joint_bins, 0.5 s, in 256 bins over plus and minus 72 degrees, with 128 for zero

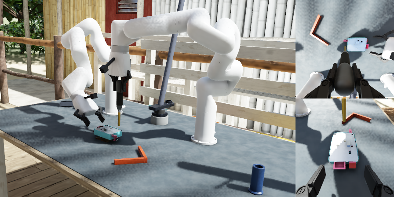R joints 121 -30 -103 149 64 25 -138, 396 -89 74, -2 80 -61, 100 2 0, 86. L joints 119 -36 -65 120 -33 80 67, 389 74 272, 0 1 -100, 2 -100 -1, 35. Camera 1288 1015 518, -74 -64 -22, -66 75 4

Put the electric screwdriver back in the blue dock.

84 171 192 120 72 138 213 53 86 111 150 145 125 135 165 1
